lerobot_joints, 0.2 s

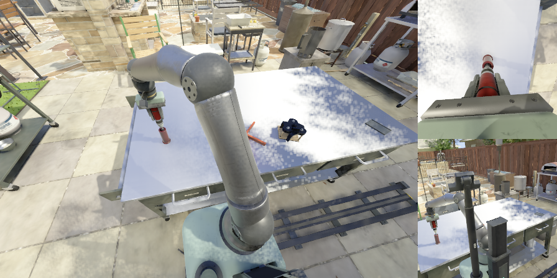R joints -17 30 14 82 -8 69 34, 550 258 190, 0 0 -100, 3 100 0, 33. Torso joints 407. Base. Head -13 52. Camera 6 133 652, 60 -14 -78, -23 -97 0
{"j1.pos": -17.4, "j2.pos": 30.2, "j3.pos": 14.0, "j4.pos": 81.7, "j5.pos": -7.8, "j6.pos": 68.8, "j7.pos": 34.0, "grip.pos": 30, "t1.pos": 407.3, "forward.pos": 0.0, "left.pos": 0.0, "turn_left.pos": 0.0, "pan.pos": -13.4, "tilt.pos": 51.7}

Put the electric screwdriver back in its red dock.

{"j1.pos": -17.5, "j2.pos": 30.9, "j3.pos": 13.8, "j4.pos": 83.5, "j5.pos": -8.0, "j6.pos": 66.2, "j7.pos": 34.3, "grip.pos": 21, "t1.pos": 407.5, "forward.pos": 0.0, "left.pos": 0.0, "turn_left.pos": 0.0, "pan.pos": -13.4, "tilt.pos": 51.7}
